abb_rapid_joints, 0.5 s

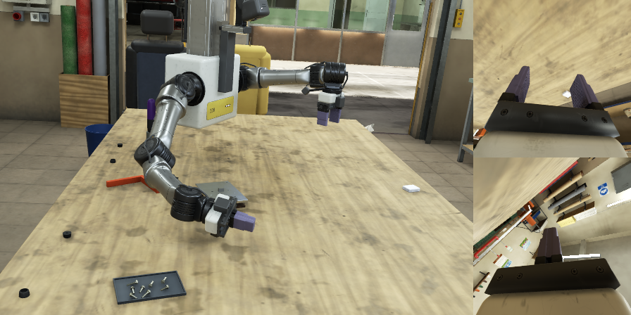R joints 36 58 -10 44 -49 47 -59, 608 -706 91, 96 23 -13, -16 90 40, 0. L joints 97 10 -82 78 95 -101 57, 554 -16 223, 0 0 -100, 21 98 0, 72. Torso joints 184. Base. Camera 1115 -1735 633, -45 84 -31, 87 49 6
T_ROB_R: MoveAbsJ [35.8,57.6,-10.3,43.7,-49.4,47.2,-58.7], vmax, fine, tool0;
T_ROB_R: g_MoveTo 0.0;
T_ROB_L: MoveAbsJ [97.3,10.3,-82.0,78.2,95.2,-100.6,56.7], vmax, fine, tool0;
T_ROB_L: g_MoveTo 72.0;
Set_torso [184.3];
Set_base [0.0,0.0,0.0];

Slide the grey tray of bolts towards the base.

T_ROB_R: MoveAbsJ [32.5,65.2,-24.7,51.0,-58.1,9.1,-38.3], vmax, fine, tool0;
T_ROB_L: MoveAbsJ [97.3,10.2,-82.0,78.0,95.2,-100.6,56.6], vmax, fine, tool0;
